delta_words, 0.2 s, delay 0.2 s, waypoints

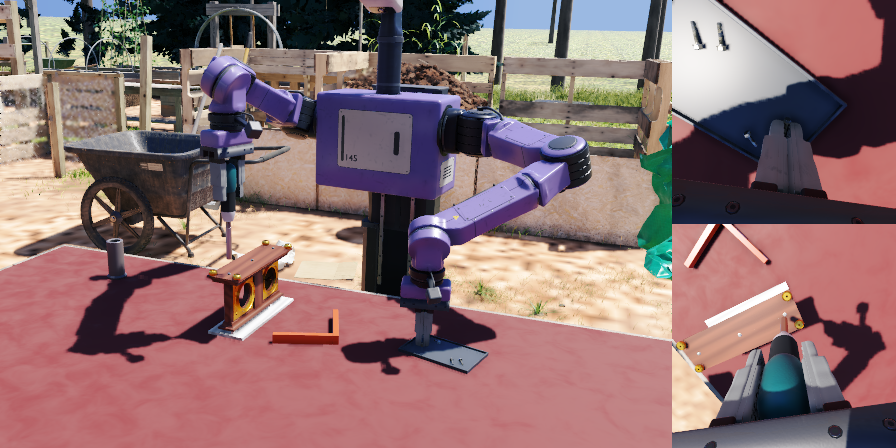R -202 297 1250, 0 100 0, -60 0 -80, 35. L 188 578 1214, 1 100 4, -99 0 17, 4. Base. Camera 593, 1 27 96, 100 -2 0

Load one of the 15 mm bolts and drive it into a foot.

R right 0 tipaway 0 close 10 L down 1 tipaway 0 close 3 B500500500
